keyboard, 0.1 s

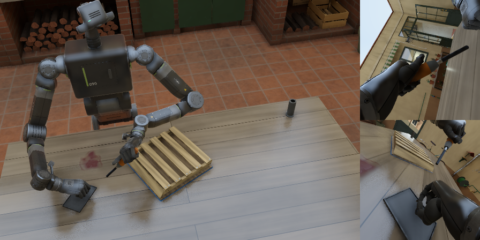R -505 1393 1006, 23 97 7, 97 -23 11, 0, tips 18 41 106, 20 53 107, 7 45 63, -10 43 56, -22 42 51. L -257 1213 1004, 23 55 -80, 59 57 57, 0, tips 65 -96 79, 21 -30 70, 6 -28 60, -11 -27 53, -27 -36 65. Base. Camera 1415, -3 68 73, 100 4 0

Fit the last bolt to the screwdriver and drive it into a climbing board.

R> a2 r2 i2 e7 l1
